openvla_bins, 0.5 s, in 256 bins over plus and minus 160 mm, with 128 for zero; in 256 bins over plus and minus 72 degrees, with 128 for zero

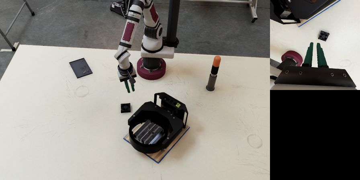R -21 -2 1542, 14 61 78, -94 32 -8, 12. Camera 1267, 0 -68 -73

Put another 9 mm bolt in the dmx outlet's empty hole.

69 92 186 127 122 113 39
